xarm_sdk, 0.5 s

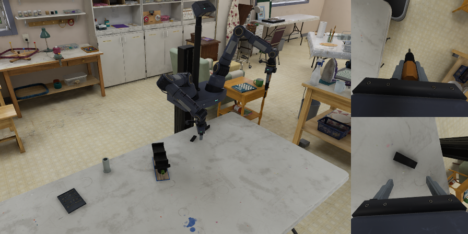R 392 -308 62, -30 29 -91, -81 42 40, 87. L 402 399 303, -1 0 -100, -25 97 1, 28. Base. Camera 1536 -1383 1081, -69 52 -50, 60 80 1
right.set_servo_cartesian([391.7, -308.0, 61.6, 156.0, 6.3, -120.1])
right.set_gripper_position(669)
left.set_servo_cartesian([401.7, 398.8, 302.7, 179.7, -0.3, -165.4])
left.set_gripper_position(217)
base.move(0.0, 0.0, 0.0)

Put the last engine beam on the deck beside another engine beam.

right.set_servo_cartesian([373.4, -321.0, 58.3, 161.1, -25.8, -133.8])
left.set_servo_cartesian([401.7, 399.0, 303.7, 179.7, -0.3, -165.5])
left.set_gripper_position(0)
